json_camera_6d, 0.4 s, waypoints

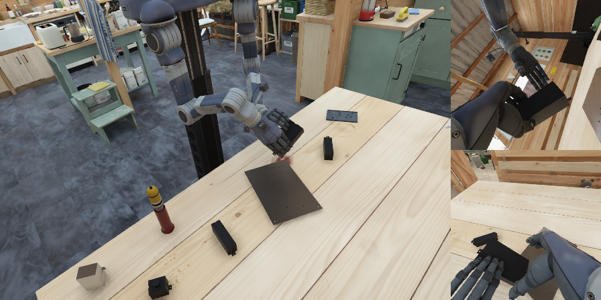R 194 -48 1010, 39 26 88, 65 60 -47, 96, tips 15 -12 123, 21 106 124, 4 106 125, -13 107 122, -28 104 102. L 234 -73 1085, 66 62 -43, 37 22 90, 33, tips 14 -22 124, 21 -69 125, 4 -70 125, -12 -70 122, -28 -69 109. Base. Camera 1562, -12 -77 -62
{"right": {"position": [0.194, -0.048, 1.010], "rotation": [0.652, -0.756, -0.065, 0.648, 0.599, -0.470], "gripper": 0.096, "thumb": [0.015, -0.012, 0.123], "index": [0.021, 0.106, 0.124], "middle": [0.004, 0.106, 0.125], "ring": [-0.013, 0.107, 0.122], "little": [-0.028, 0.104, 0.102]}, "left": {"position": [0.234, -0.073, 1.085], "rotation": [-0.650, 0.756, 0.080, 0.371, 0.224, 0.901], "gripper": 0.033, "thumb": [0.014, -0.022, 0.124], "index": [0.021, -0.069, 0.125], "middle": [0.004, -0.070, 0.125], "ring": [-0.012, -0.070, 0.122], "little": [-0.028, -0.069, 0.109]}, "base": [0.000, 0.000, 0.000]}

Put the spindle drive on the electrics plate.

{"right": {"position": [0.194, -0.048, 1.010], "rotation": [0.652, -0.756, -0.065, 0.648, 0.599, -0.470], "gripper": 0.096, "thumb": [0.015, -0.012, 0.123], "index": [0.021, 0.106, 0.124], "middle": [0.004, 0.106, 0.125], "ring": [-0.013, 0.107, 0.122], "little": [-0.028, 0.104, 0.102]}, "left": {"position": [0.232, -0.073, 1.082], "rotation": [-0.644, 0.760, 0.085, 0.395, 0.235, 0.888], "gripper": 0.018, "thumb": [0.015, -0.055, 0.113], "index": [0.020, -0.052, 0.120], "middle": [0.005, -0.060, 0.122], "ring": [-0.013, -0.066, 0.121], "little": [-0.027, -0.064, 0.108]}, "base": [0.000, 0.000, 0.000]}
